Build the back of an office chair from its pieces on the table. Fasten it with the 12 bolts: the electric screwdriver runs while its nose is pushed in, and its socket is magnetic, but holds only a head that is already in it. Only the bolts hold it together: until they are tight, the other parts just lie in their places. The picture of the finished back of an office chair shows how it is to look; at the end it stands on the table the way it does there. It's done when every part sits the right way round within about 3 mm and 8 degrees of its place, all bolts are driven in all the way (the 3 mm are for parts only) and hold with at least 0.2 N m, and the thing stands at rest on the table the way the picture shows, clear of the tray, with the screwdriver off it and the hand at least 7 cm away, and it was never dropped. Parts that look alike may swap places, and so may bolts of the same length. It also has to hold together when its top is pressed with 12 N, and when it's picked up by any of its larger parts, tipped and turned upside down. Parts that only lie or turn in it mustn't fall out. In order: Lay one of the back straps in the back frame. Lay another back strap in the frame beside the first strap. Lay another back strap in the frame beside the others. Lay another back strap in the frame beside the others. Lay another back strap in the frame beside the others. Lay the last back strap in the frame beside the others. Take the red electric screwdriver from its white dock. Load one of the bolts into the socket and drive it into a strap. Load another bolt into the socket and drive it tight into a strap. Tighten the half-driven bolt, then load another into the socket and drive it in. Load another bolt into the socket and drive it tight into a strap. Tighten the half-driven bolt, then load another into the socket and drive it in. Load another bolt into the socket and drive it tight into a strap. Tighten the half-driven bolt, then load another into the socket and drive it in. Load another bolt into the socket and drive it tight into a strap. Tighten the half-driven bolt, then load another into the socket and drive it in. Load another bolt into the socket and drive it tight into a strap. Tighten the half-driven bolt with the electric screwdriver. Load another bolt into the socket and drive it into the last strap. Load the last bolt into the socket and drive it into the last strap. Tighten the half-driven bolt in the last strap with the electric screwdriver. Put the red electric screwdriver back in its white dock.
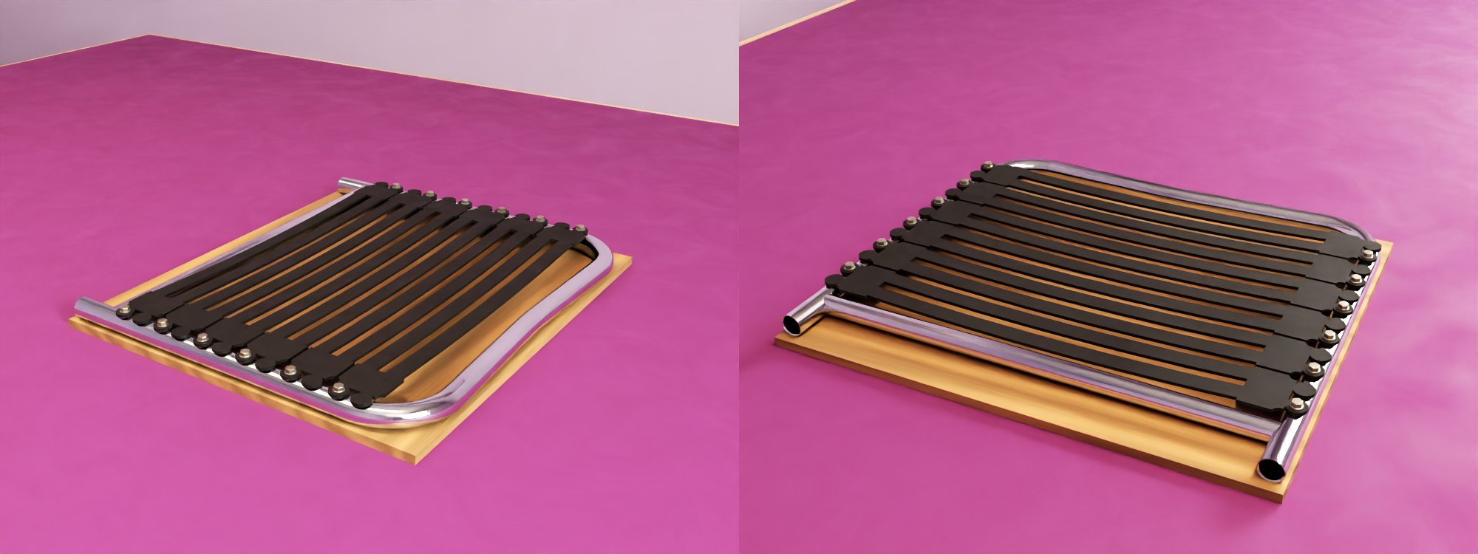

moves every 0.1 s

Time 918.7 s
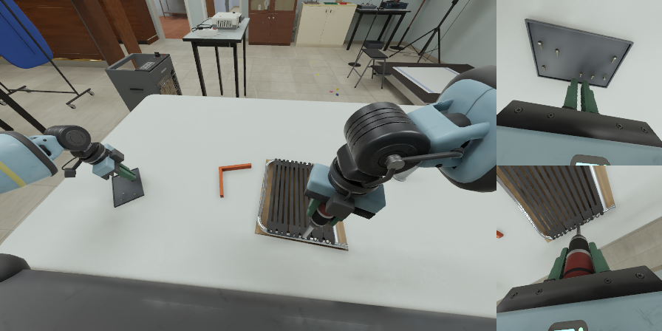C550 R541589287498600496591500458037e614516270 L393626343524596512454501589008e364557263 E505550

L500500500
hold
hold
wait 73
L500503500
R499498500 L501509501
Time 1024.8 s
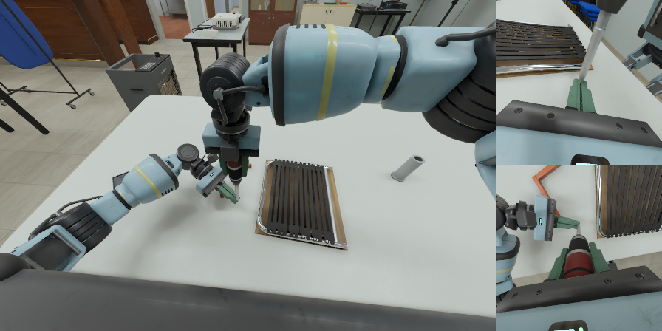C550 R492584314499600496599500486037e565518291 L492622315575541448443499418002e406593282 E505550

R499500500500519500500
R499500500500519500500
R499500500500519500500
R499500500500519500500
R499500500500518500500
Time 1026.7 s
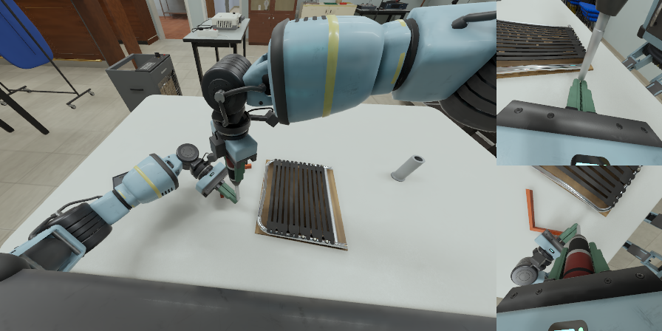C550 R492584315497600498554500416037e565513290 L492622315575540448443499418001e406593282 E505550

hold
hold
hold
hold
hold
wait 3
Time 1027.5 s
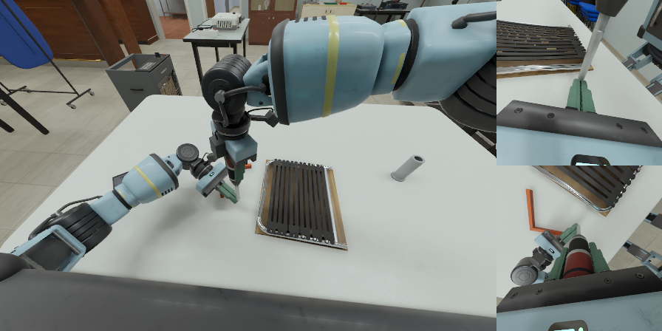C550 R492584315497600498554500416037e565513290 L492622315575540448443499418001e406593282 E505550

hold
hold
hold
hold
hold
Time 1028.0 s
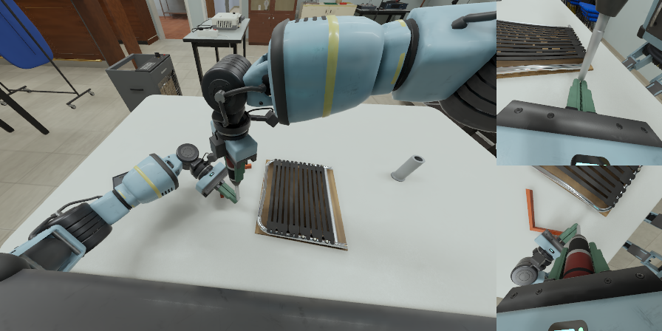C550 R492584315497600498554500416037e565513290 L492622315575540448443499418001e406593282 E505550

hold
hold
R500499500500499501500
R500499500500492501500
R500499499500485500500e500501500 L500500500
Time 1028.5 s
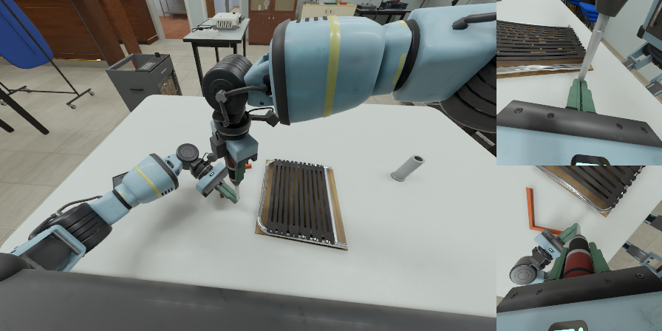C550 R492584314496600498558500418037e565513290 L492622315575540448443499418001e406593282 E505550

R500499500500481500500
R500499500500481500500
R501499500500481500500
R501499499500481500500
R501499499500482500500
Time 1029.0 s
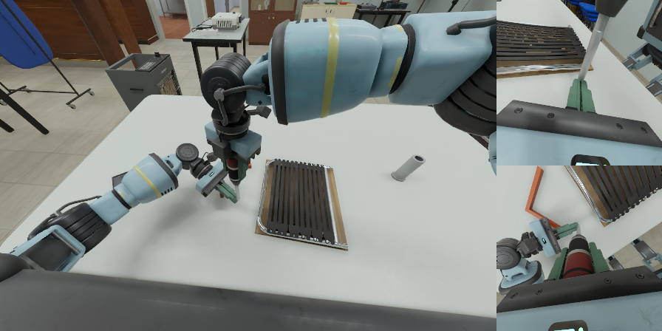C550 R492584314498600497583500444037e565515290 L492622315575540448443499418001e406593282 E505550

R500499499500482500500
R500499500500482500500
R500499500500481500500
R500499500500481501500
R501499500500481501500
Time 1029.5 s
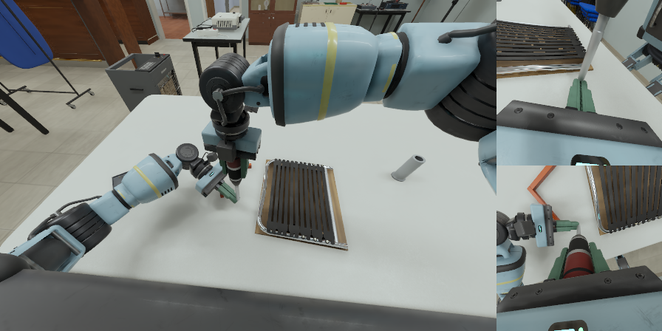C550 R492584314499600496597500476037e565517291 L492622315575540448443499418002e406593282 E505550

R501499500500482501500
R500499500500482500500
R500499500500481500500
R500499500500485500500
R500499500500499501500e500497499
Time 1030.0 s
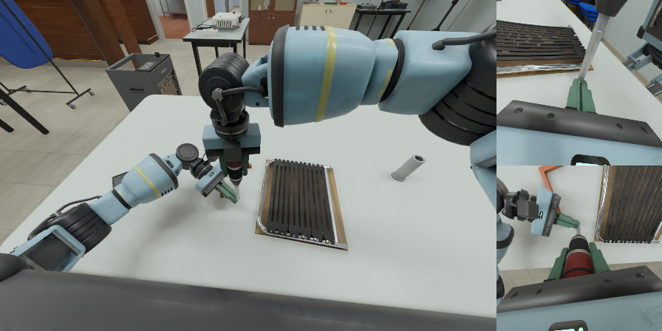C550 R493584314500600496600500509037e565519292 L492622315575540448443499418002e406593282 E505550

R500499500500512500500 Le501499499
R499499499500518500500
R499498500500519500500
R499501499500519500500
R499499500500519500500
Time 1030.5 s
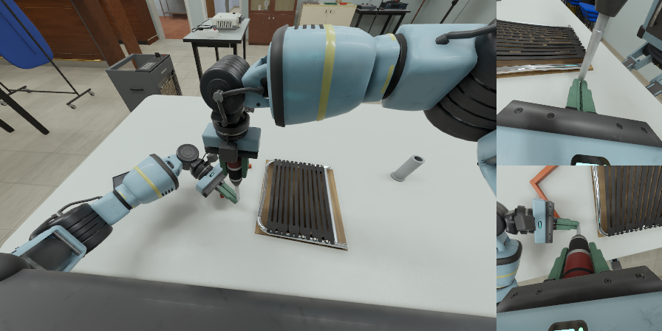C550 R492584314499600496598500479037e565517291 L492622315575540448443499418002e406594282 E505550

R499499500500519501500
R500499500500518501500
R500498500500518501500
R499498500500519500500
R499499500500519500500
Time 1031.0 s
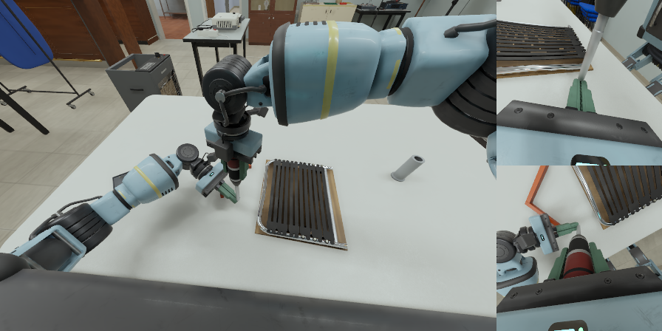C550 R492584314497600497585500447037e565515290 L492622315575540448443499418001e406594282 E505550

R499499500500519500500
R500499500500519501500
R500498500500518500500
R499498501500518500500
R499499501500517500500
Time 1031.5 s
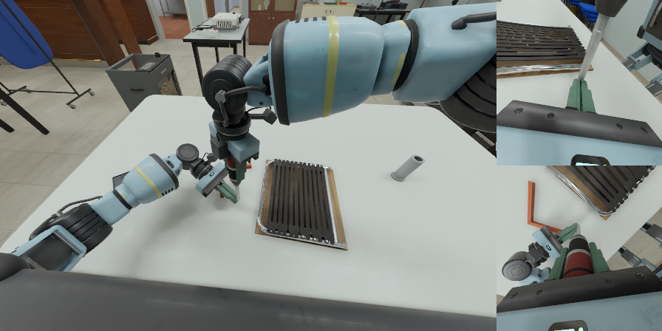C550 R492584315497600497561500421037e565513290 L492622315575540448443499418002e406594282 E505550

R499499500500510500500
hold
R500499500500500501500
R500499500500500501500
hold
